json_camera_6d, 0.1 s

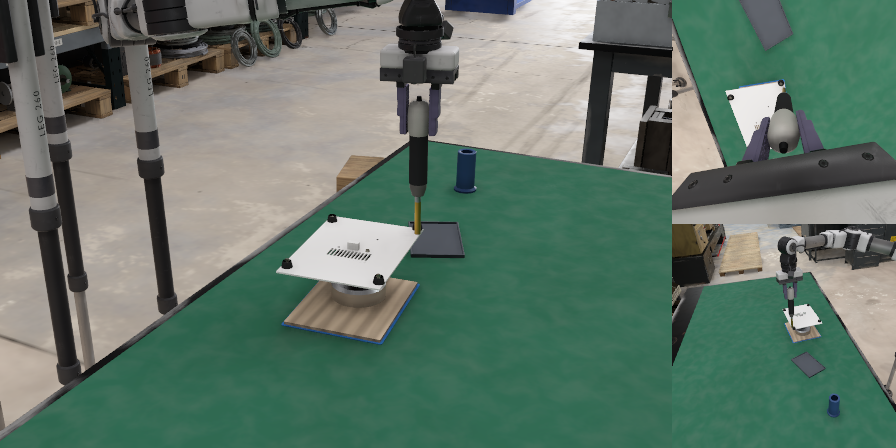R 127 -150 1312, 2 92 39, 96 9 -28, 34. Base. Camera 670, -1 -92 -40
{"arm": {"position": [0.127, -0.150, 1.312], "rotation": [0.295, -0.382, 0.876, 0.955, 0.094, -0.280], "gripper": 0.034}, "base": [0.000, 0.000, 0.000]}

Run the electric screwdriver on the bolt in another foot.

{"arm": {"position": [0.126, -0.147, 1.315], "rotation": [0.300, -0.385, 0.873, 0.954, 0.114, -0.278], "gripper": 0.025}, "base": [0.000, 0.000, 0.000]}
